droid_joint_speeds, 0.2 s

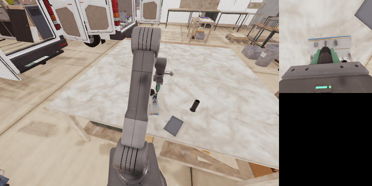R joints 20 45 74 0 60 -100, 567 -253 161, 0 -1 -100, -99 17 -1, 32. Torso joints 449. Base. Camera -86 -12 736, 73 -10 -68, -13 -99 0

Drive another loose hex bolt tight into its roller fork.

[0.00, 0.02, 0.01, 0.00, -0.02, 0.00, 1.00, 0.000, 0.000, 0.000, 0.00]
